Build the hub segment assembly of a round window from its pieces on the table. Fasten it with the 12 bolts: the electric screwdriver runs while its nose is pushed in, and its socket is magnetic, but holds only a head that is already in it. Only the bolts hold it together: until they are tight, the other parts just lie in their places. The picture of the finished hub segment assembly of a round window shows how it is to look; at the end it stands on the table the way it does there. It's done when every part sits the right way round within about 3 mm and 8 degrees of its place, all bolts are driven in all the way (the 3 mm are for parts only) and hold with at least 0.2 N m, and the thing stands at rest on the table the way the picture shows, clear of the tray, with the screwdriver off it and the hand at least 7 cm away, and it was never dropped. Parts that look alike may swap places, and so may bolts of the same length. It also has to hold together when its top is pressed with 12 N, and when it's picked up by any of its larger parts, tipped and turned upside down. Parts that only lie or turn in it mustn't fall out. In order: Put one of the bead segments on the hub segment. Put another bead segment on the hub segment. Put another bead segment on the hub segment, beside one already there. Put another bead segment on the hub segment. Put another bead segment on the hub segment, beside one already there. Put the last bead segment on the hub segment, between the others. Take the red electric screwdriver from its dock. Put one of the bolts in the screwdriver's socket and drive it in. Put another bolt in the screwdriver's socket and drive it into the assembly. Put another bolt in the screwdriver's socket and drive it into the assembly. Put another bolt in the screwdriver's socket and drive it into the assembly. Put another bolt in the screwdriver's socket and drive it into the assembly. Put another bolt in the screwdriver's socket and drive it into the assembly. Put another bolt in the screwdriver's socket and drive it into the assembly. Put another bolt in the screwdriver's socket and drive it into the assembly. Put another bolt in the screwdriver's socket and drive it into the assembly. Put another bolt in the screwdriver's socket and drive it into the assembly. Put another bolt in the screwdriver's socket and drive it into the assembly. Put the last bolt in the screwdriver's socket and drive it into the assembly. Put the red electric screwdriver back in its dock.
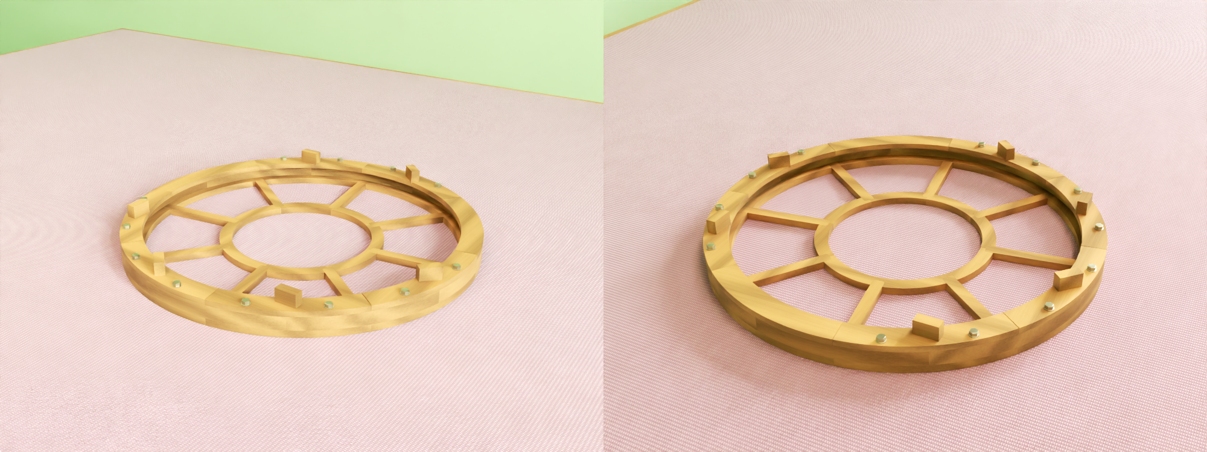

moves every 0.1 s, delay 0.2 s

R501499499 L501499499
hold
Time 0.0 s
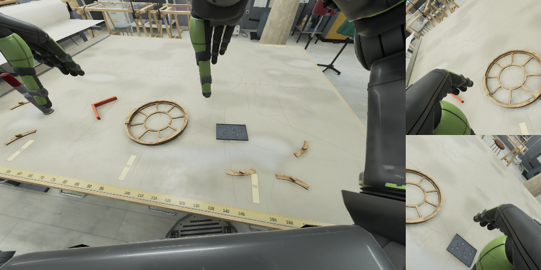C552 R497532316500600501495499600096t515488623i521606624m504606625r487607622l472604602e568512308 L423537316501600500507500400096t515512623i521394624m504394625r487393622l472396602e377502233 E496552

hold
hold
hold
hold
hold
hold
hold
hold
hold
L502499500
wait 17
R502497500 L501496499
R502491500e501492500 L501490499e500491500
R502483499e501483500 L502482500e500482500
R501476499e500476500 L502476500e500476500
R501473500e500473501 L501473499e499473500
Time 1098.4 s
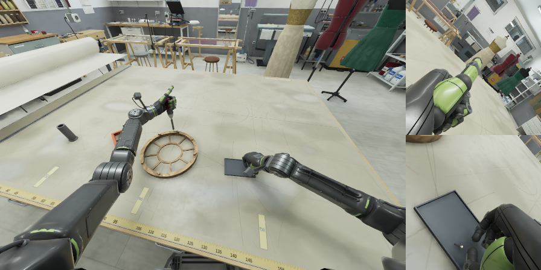C545 R550642335499600503474497596001t517535606i518559607m506543574r490540566l479539560e615590259 L469591404600503508508504400000t565405579i523467564m505470563r489471564l471455575e428595300 E500545

hold
hold
hold
hold
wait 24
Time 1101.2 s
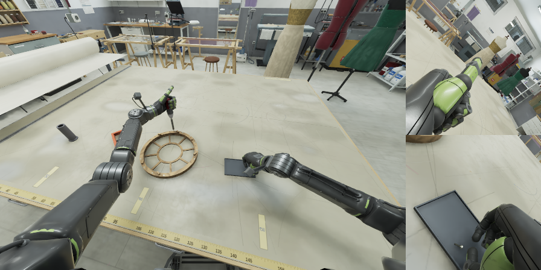C545 R550642335499600503474497596001t517535606i518559607m506543574r490540566l479539560e615590259 L469591404600503508508504400000t565405579i523467564m505470563r489471564l471455575e428595300 E500545

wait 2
L499499498
L498501498
L498502498
L498501499
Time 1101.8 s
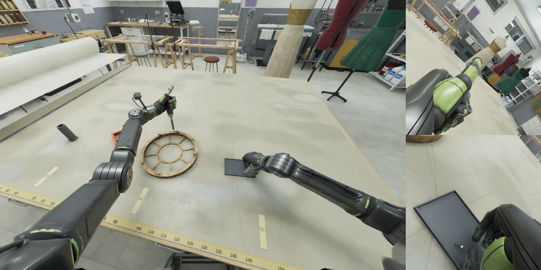C545 R550642335499600503474497596001t517535606i518559607m506543574r490540566l479539560e615590259 L469591404600503508508504400000t565405579i523467564m505470563r489471564l471455575e428595300 E500545

L499500499
L500500500
L499500500
L499499500
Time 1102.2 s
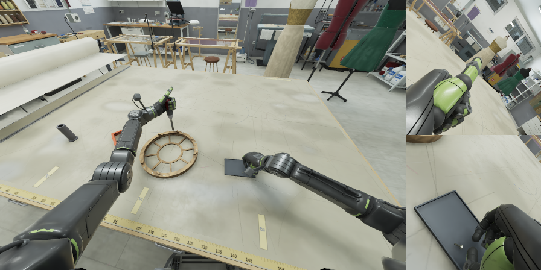C545 R550642335499600503474497596001t517535606i518559607m506543574r490540566l479539560e615590259 L468593404600503508508504400000t565405579i523467564m505470563r489471564l471455575e428594301 E500545

L499499499
L499500498500500501500
L500501497
L500501498
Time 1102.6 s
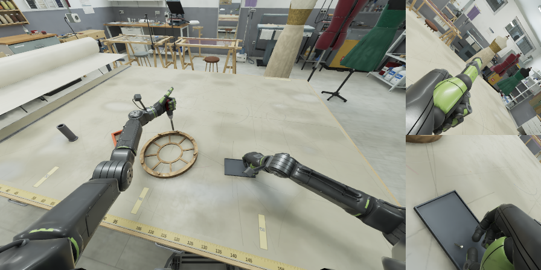C545 R550642335499600503474497596001t517535606i518559607m506543574r490540566l479539560e615590259 L468593404600503508508504400000t565405579i523467564m505470563r489471564l471455575e428594301 E500545

hold
hold
hold
hold
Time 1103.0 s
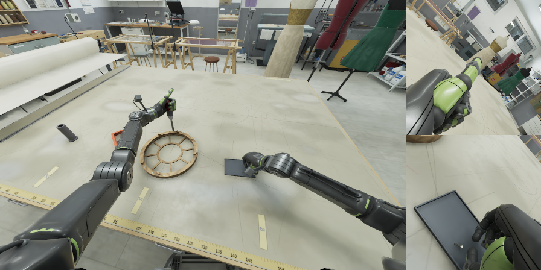C545 R550642335499600503474497596001t517535606i518559607m506543574r490540566l479539560e615590259 L468595404600503508508504400000t565405579i523467564m505470563r489471564l471455575e428594301 E500545

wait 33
L499499498
L499501498
L499503499
L500503499
L500505498
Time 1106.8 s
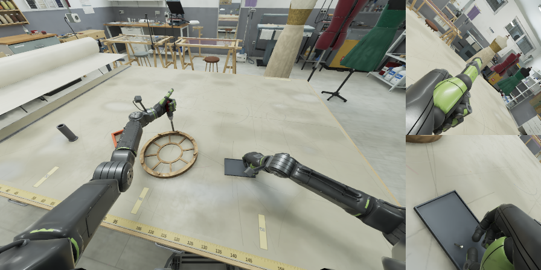C545 R550642335499600503474497596001t517535606i518559607m506543574r490540566l479539560e615590259 L468595404600503508507504400000t565405579i523467564m505470563r489471564l472455575e428594301 E500545

hold
L499505499
L499506499
hold
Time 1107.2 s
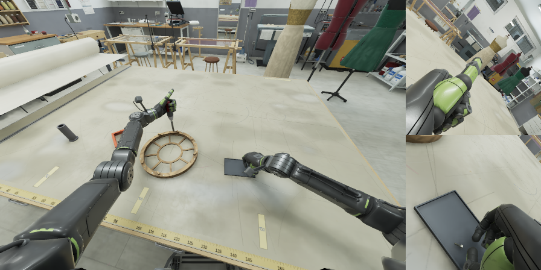C545 R550642335499600503474497596001t517535606i518559607m506543574r490540566l479539560e614590260 L468596404600504508508505400000t565405579i523467564m505470563r489471564l472455575e429594301 E500545

L499506498
hold
L498506498
L498506498
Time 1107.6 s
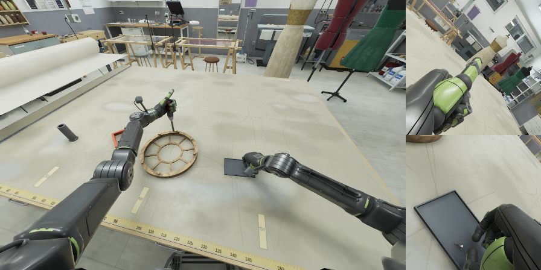C545 R550643335499600503474497596001t517535606i518559607m506543574r490540566l479539560e614590260 L468596405600504508508505400000t565405579i523467564m505470563r489471564l472455575e429593302 E500545

L498506498
hold
L499507498
hold
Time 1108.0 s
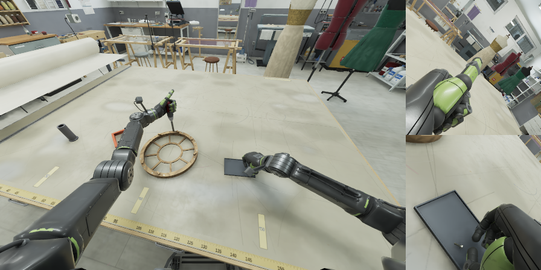C545 R550643335499600503474497596001t517535606i518559607m506543574r490540566l479539560e614590260 L468597405600504508508505400000t565405579i523467564m505470563r489471564l472455575e429593302 E500545

hold
hold
L498507499
hold
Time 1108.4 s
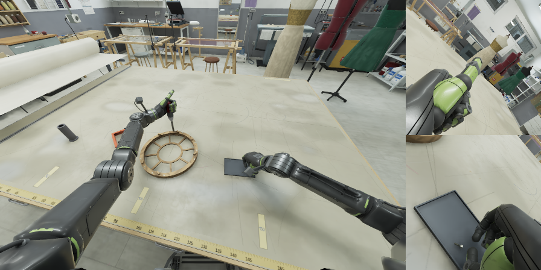C545 R550642335499600503474497596001t517535606i518559607m506543574r490540566l479539560e614590260 L468597405600504508508505400000t565405579i523467564m505470563r489471564l472455575e429593302 E500545

hold
hold
hold
L498507497
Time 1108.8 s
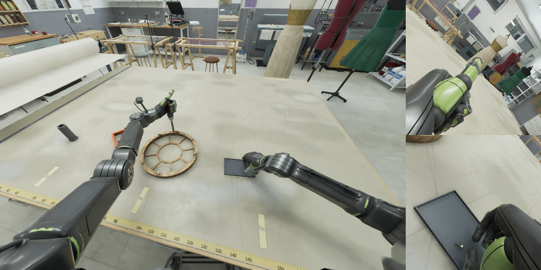C545 R550642335499600503474497596001t517535606i518559607m506543574r490540566l479539560e614590260 L468597405600504508508505400000t565405579i523467563m505470563r489471564l472455575e429593302 E500545

hold
hold
L499507498
hold
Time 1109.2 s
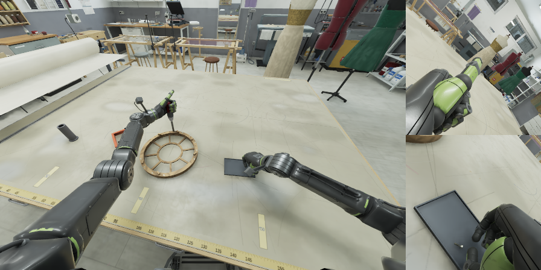C545 R550642335499600503474497596001t517535606i518559607m506543574r490540566l479539560e614590260 L468597405600504508508505400000t565405579i523467563m505470563r489471564l472455575e429593302 E500545

L498507498
L498507498
hold
hold
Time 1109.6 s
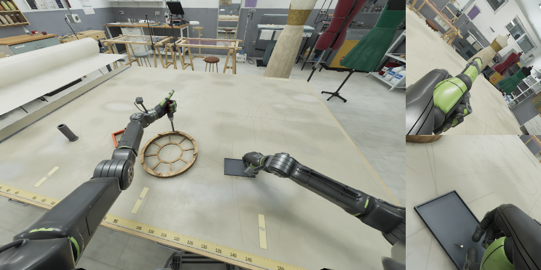C545 R550642335499600503474497596001t517535606i518559607m506543574r490540566l479539560e614590260 L468597405600505508508505400000t565405579i523467563m505470563r489471564l472455575e429593302 E500545

hold
L498507498
hold
L499507497
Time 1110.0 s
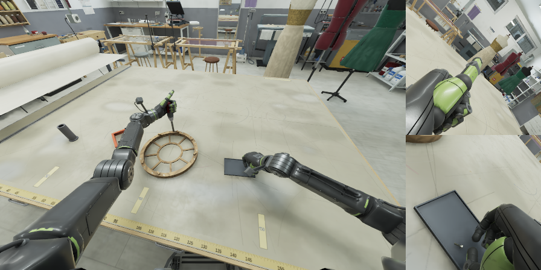C545 R550642335499600503474497596001t517535606i518559607m506543574r490540566l479539560e614590260 L468597405600504508508505400000t565405579i523467563m505470563r489471564l472455575e429593302 E500545

hold
hold
L498507498
hold
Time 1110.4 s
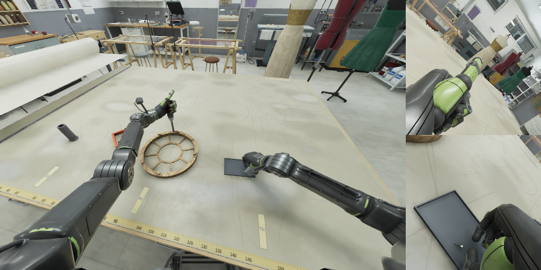C545 R550642335499600503474497596001t517535606i518559607m506543574r490540566l479539560e614590260 L468598405600505508508505400000t565405579i523467563m505470563r489471564l472455575e429593302 E500545

hold
L499508498m500496493
hold
hold
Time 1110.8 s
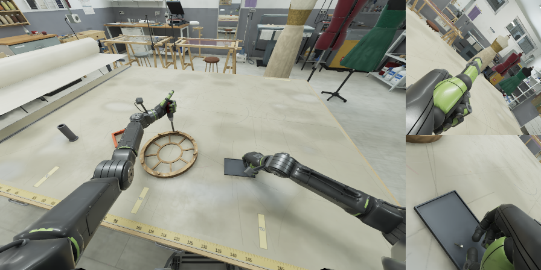C545 R550642335499600503474497596001t517535606i518559607m506543574r490540566l479539560e614590260 L468598405600505508508505400000t565405579i523467564m505470563r489471564l472455576e429593302 E500545

hold
L498507497
hold
hold
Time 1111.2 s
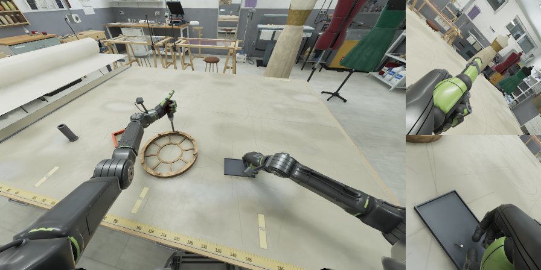C545 R550643335499600503474497596001t517535606i518559607m506543574r490540566l479539560e614590260 L468598405600505508508505400000t565405579i523467564m505470563r489471564l472455576e429593303 E500545

Le521500504
hold
hold
hold
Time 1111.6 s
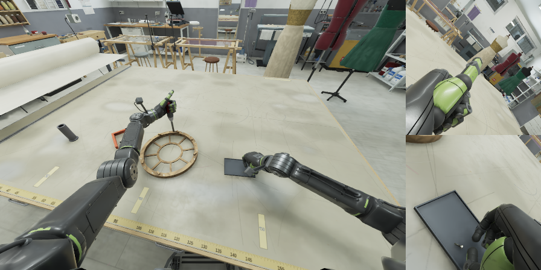C545 R550642335499600503474497596001t517535606i518559607m506543574r490540566l479539560e614590260 L468598405600504508508505400000t565405579i523467564m505470563r489471564l472455576e432593303 E500545

hold
hold
hold
hold
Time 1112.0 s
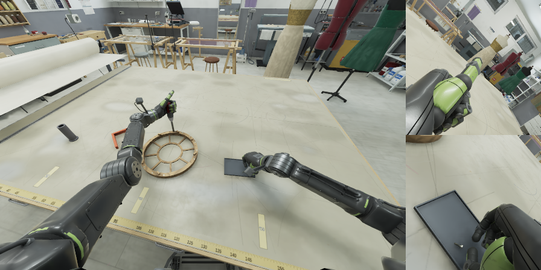C545 R550642335499600503474497596001t517535606i518559607m506543574r490540566l479539560e614590260 L468598405600505508508505400000t565405579i523467563m505470563r489471564l472455576e434593303 E500545

hold
hold
hold
hold
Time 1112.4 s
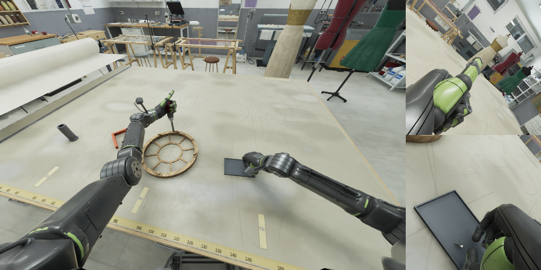C545 R550642335499600503474497596001t517535606i518559607m506543574r490540566l479539560e614590260 L468598405600505508508505400000t565405579i523467563m505470563r489471564l472455576e434593303 E500545

hold
hold
hold
hold
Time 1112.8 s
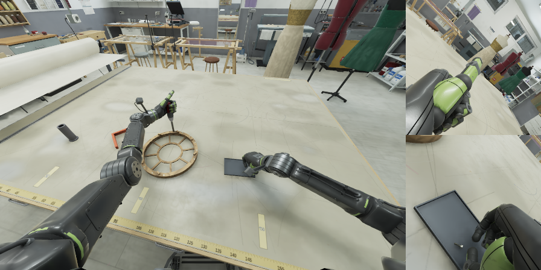C545 R550642335499600503474497596001t517535606i518559607m506543574r490540566l479539560e614590260 L468598405600505508508505400000t565405579i523467563m505470563r489471564l472455576e434593303 E500545

hold
hold
hold
hold
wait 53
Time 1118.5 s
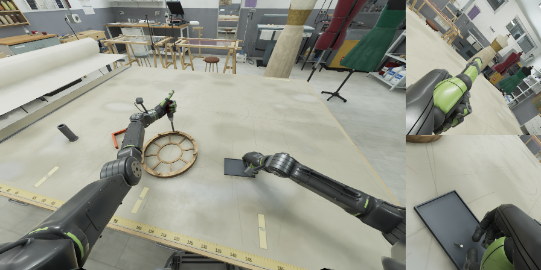C545 R550642335499600503474497596001t517535606i518559607m506543574r490540566l479539560e614590260 L468598405600505508508505400000t565405579i523467563m505470563r489471564l472455576e434593303 E500545

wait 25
R498499500t500495500i499505500
R496497501501497500500t499485501i498517500e501496503 L499506498
R493495502502492500500t498481507i497526511 L499504498
R489493505503487501500t499478515i496532517 L499502498
R485492508504482502500t499470516i499531514 L498501498
R483491508505480502500t502473510 L498500498
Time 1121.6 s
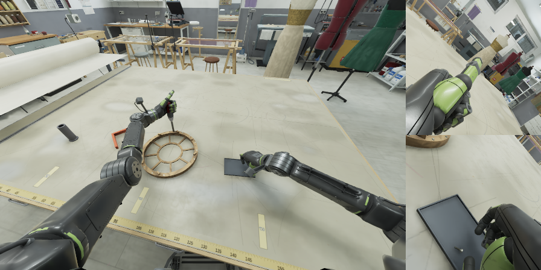C545 R548641336498600504466495594028t516519611i515580615m506543574r490540566l479539560e615589261 L468597405600505508508505400000t565405579i523467563m505470563r489471564l472455576e434593303 E500545

R484491507505481502500t500482502i501508500 L499499498r500497494
R485494507504482503500t499492498
R487497506503484503500t498497499
R492503504502490502500
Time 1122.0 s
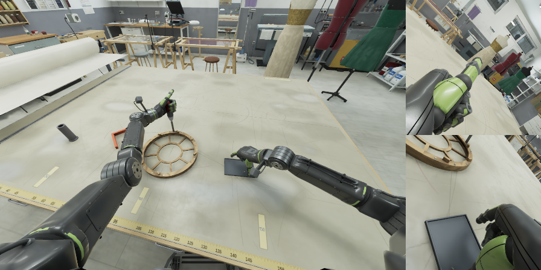C545 R541638340493599510441488579070t517490624i515606624m506543574r490540566l479539560e614587264 L468596405600504508508504400000t565405579i523467564m505470563r489471564l472455576e435593302 E500545

R496510501
R498510500
R499507499
R499504501 L499501498
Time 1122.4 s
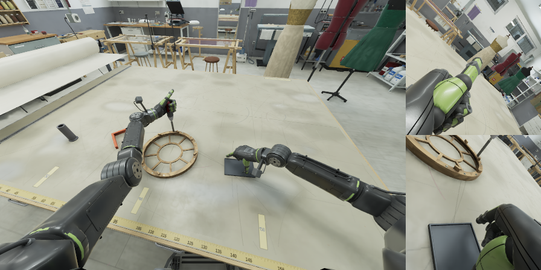C545 R538641342489599511432485571072t515487623i515605624m506543574r490540566l479539560e613586267 L468596405600504508508504400000t565405579i523467564m505470563r489471563l472455575e435593302 E500545

R499502503
R499500504
R498499504 L499501498
R498498504
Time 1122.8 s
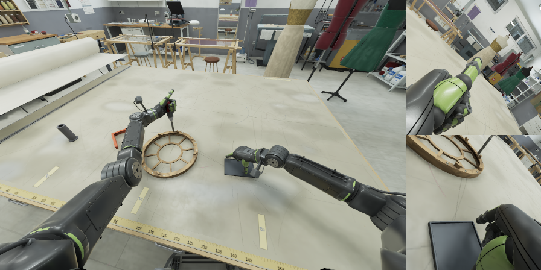C545 R538643343489599511432484571072t515487623i515605624m506543574r490540566l479539560e612588267 L468596405600504508508504400000t565405579i523467563m505470563r489471563l472455575e435593302 E500545

R498498504
R497499504
R497499504
R496499503
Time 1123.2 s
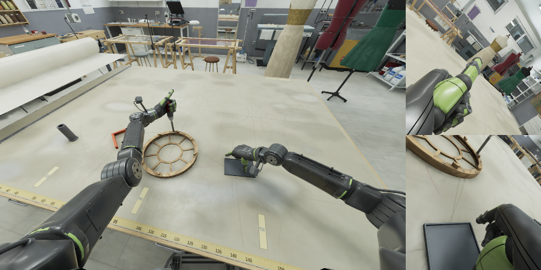C545 R538643346489599511432485571072t515487623i515605624m506543574r490540566l479539560e611588269 L468596404600504508508504400000t565405579i523467563m505470563r489471563l472455575e435593302 E500545

R496499503
R496499503
R495498502
R495498501
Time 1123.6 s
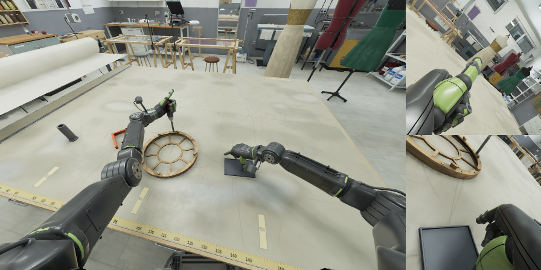C545 R536643347489599511432484571072t515487623i515605624m506543574r490540566l479539560e609589271 L468596404600504508508504400000t565405579i523467563m505470563r489471563l472455575e435593302 E500545

R495498501
R497495501
R500491500t500505501i500496501
R502486498500503499500t500512502i500489502
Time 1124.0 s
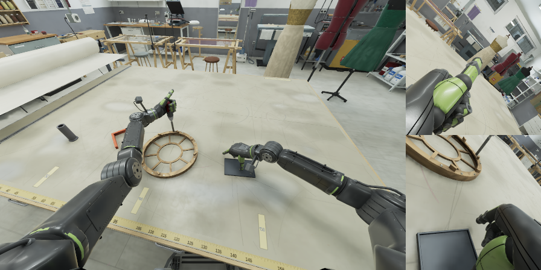C545 R535642348489599511432485571072t515487623i515605624m506543574r490540566l479539560e608590272 L468596404600504508508504400000t565405579i523467563m505470563r489471563l472455575e435593302 E500545

R503484496500508499500t500512501i500488501
R503488493499517499500t500512499i500487496
R503495491499526499500t500510493i500490491
R504498491499530500500t500512486i501487482
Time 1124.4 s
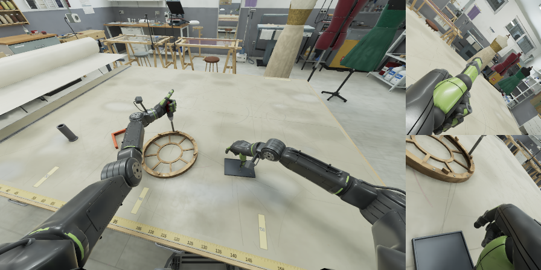C545 R536637347491599512438485577054t515499625i515593626m506543574r490540566l479539560e609588271 L468596404600504508508504400000t565405579i523467563m505470563r489471563l472455575e435593302 E500545

R504499491499530500500t500511484i501489486
R504499491499530499500t501511488i501490492
R504499491499531499500t501512494i501490498
R504500490499531499500t501510498i501488500e480519505
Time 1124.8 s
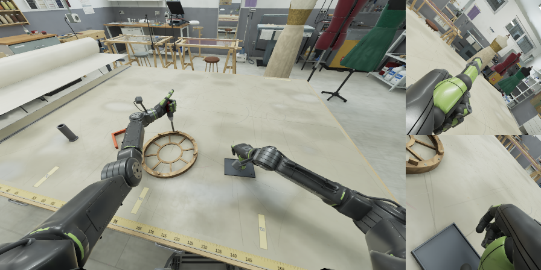C545 R538636343497599512484487598029t516516609i516576608m506543574r490540566l479539560e605597268 L468596404600504508507505400000t565405579i523467563m505470563r489471563l472455575e435593302 E500545

R504500490499531499500t501510499i501488500
R503501491499530499500t501507500i501495500
R503502492498530500500t501505500i501495500
R504503492498531500500t500505500
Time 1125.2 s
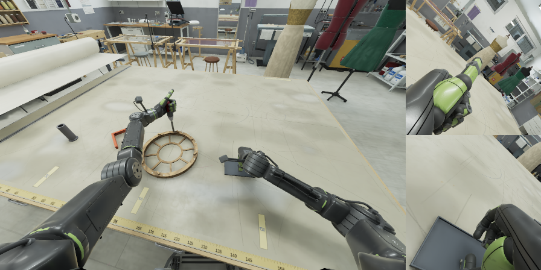C545 R540636339502599511525488596012t517527606i518563608m506543574r490540566l479539560e599603269 L468596404600504508508504400000t565405579i523467563m505470563r489471563l472455575e435593302 E500545

R504505491498530500500t499496499i500497499r500500499e473513508
R504507491498526500500t500499499i501495498m500500498r500500498l500500498
R502506494499521500500t501502498i501494497m500500497r500500497e469519496
R500505496500519500500t501505498i501494497m500500497r500500497l501500497e444538474
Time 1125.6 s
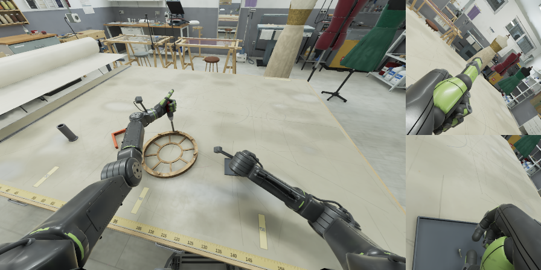C545 R543638336505600508565491576007t517529606i518560608m506543574r490540566l479539560e587611272 L468596404600504508508504400000t565405579i523467563m505470563r489471563l472455575e435593302 E500545

R502507494499518500500t500505498m500500497r500500497l501501497e435538467
R504508492498516499500t500498502i499505503m500500499r500500499l501500500e447523476
R503505496499511499500t500501502i499506503m500500502r500500502l500500502e469510488
Rt500500502m500499503r500500502l500499503
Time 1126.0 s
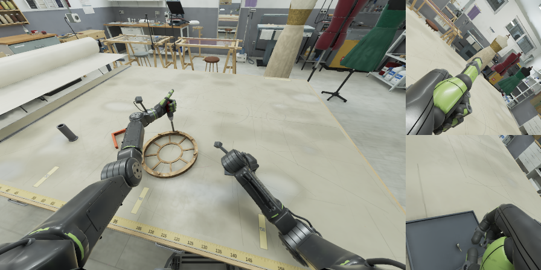C545 R544641334506600505584493554000t518534604i519554605m506543570r490540562l479540556e567623264 L468596404600504508508504400000t565405579i523467563m505470563r489471563l472455575e435593302 E500545

Rm500500502r500500502
R500500499m500500502r500500502
Rl500500501
Rm500501501
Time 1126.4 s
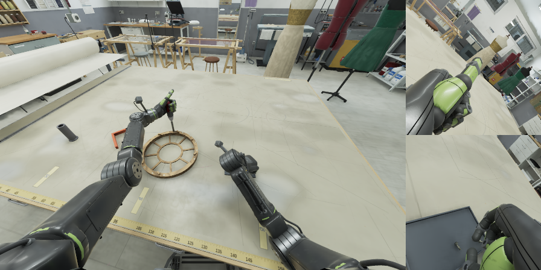C545 R544642333507600504587492548003t518534606i518560608m506543573r490540565l479539559e559626261 L468596404600504508508504400000t565405579i523467563m505470563r489471563l472455575e435593302 E500545

Rm500501501
hold
hold
hold
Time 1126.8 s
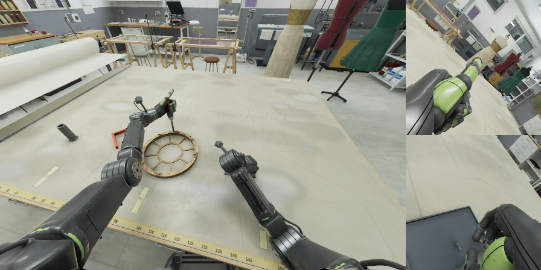C545 R544642333507600504587492548003t518534606i518560608m506544574r490540566l479539560e559626260 L468596404600504508508504400000t565405579i523467563m505470563r489471563l472455575e435593302 E500545

hold
hold
hold
hold
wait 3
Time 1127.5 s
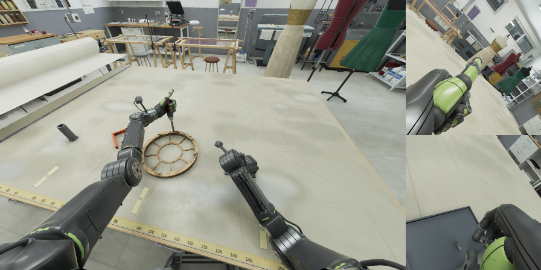C545 R544642333507600504587492549003t518534606i518560608m506544574r490540566l479539560e559626260 L468596404600504508508504400000t565405579i523467563m505470563r489471563l472455575e435593302 E500545

hold
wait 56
R499502501500501500500
R498508502500503500500
R498511503500504500500
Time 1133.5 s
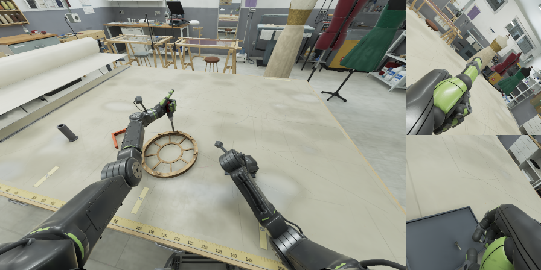C545 R544642333507600504587492549003t518534606i518560608m506544574r490540566l479539560e559626260 L468596404600504508507504400000t565405579i523467563m505470563r489471563l472455575e435593302 E500545

R498512503501504500500
R498509503
R499505501
R500502500
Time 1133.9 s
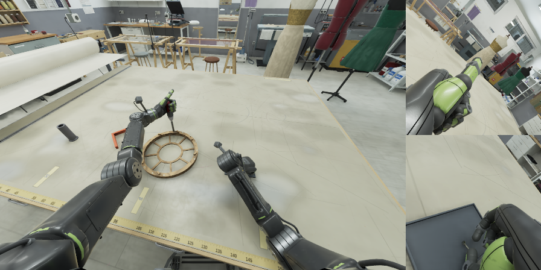C545 R544647335507600504589492544003t518534606i518560608m506544574r490540566l479539560e557626260 L468596404600504508508504400000t565405579i523467563m505470563r489471563l472455575e435593302 E500545

R500502500
R500502499
R500502499
R500503499
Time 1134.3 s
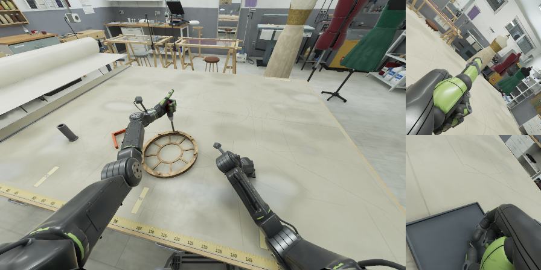C545 R543649336507600504590492544003t518534606i518560608m506544574r490540566l479539560e556626260 L468596404600504508508504400000t565405579i523467563m505470563r489471563l472455575e435593302 E500545

R500504499
hold
R500504498
Rt500500501i500499500
Rt500502500i500496499m500500498r500501499l500500499
Rt501505498i501494497m500500497r500500497l501500497
Rt501505498i501494497m500500497
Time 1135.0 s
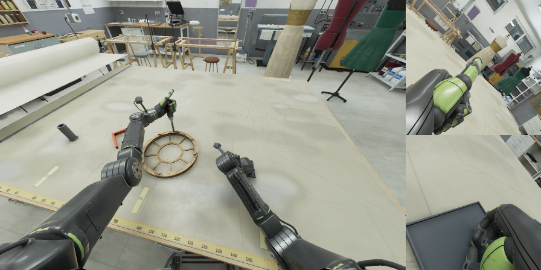C545 R543649336507600504590492543002t518535605i518560608m506544574r490540566l479539560e556626260 L468596405600504508507505400000t565405579i523467563m505470563r489471563l472455575e435593303 E500545

Rt500504499m500500497r500500497
Ri500498500m500500497r500500497l500500497
Rt500501501m500500497r500500497
R501500499t500502500i500498500m500500497r500500497
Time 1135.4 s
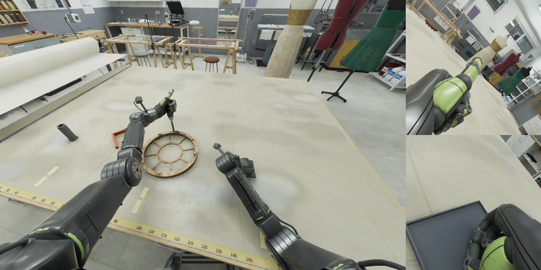C545 R543650336507600504590492543000t518540603i519554605m507544571r490540563l479539557e556626260 L468596405600504508507504400000t565405579i523467563m505470563r489471563l472455575e435593303 E500545

R501499499t500503500i500497500m500500497r500500497l500501498
R501499499m500500497l500501498
R501498499t500504499i501496499m500500497r500501498
R500497499m500500497r500501498l500501498
